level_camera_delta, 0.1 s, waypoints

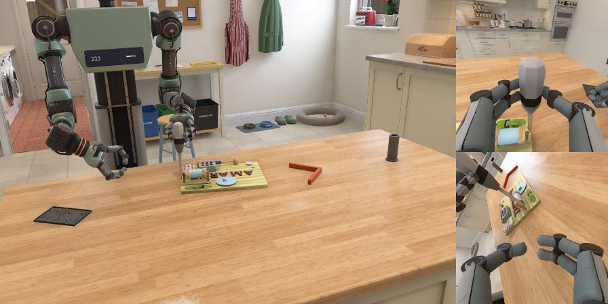R -370 512 1295, 77 57 28, -19 63 -75, 14, tips 0 -16 129, 12 15 130, -12 15 130. L -187 422 1341, -2 28 -96, -100 0 2, 27, tips 0 21 144, 12 -23 146, -12 -23 146. Base. Camera 617, -1 34 94, 100 4 0

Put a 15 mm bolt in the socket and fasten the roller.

R500500500499500500501t500500500i500501500m500500500 L503509499500500500485t500470485i500526490m500526489 B500500500
